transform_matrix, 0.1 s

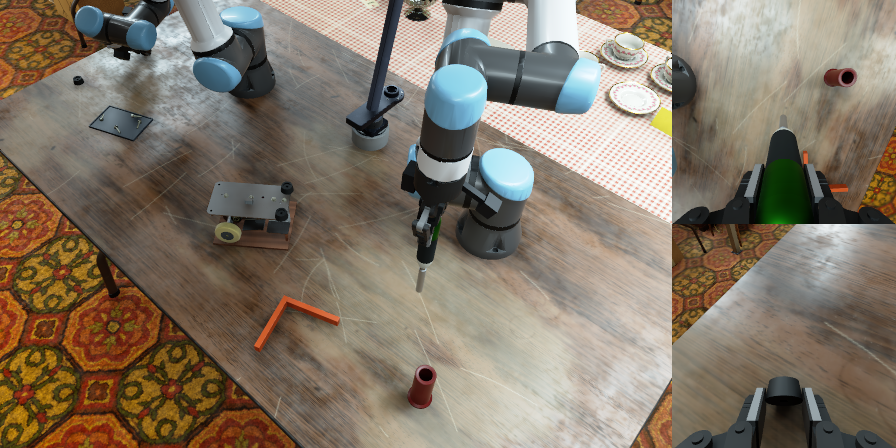R 205 -757 790, -57 -33 -75, -50 87 0, 29. L 381 441 1102, 0 0 -100, 96 27 0, 31. Camera 925 739 1859, -46 -43 -78, -68 73 0
right matrix: -0.652 -0.501 -0.569 0.205 -0.379 0.866 -0.327 -0.757 0.656 0.003 -0.755 0.790; gripper: 0.029
left matrix: -0.268 0.964 -0.002 0.381 0.964 0.268 -0.003 0.441 -0.003 -0.003 -1.000 1.102; gripper: 0.031

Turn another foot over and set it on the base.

right matrix: -0.653 -0.500 -0.568 0.204 -0.380 0.866 -0.325 -0.757 0.655 0.003 -0.756 0.789; gripper: 0.044
left matrix: -0.268 0.964 -0.003 0.381 0.964 0.268 0.000 0.441 0.001 -0.002 -1.000 1.103; gripper: 0.001
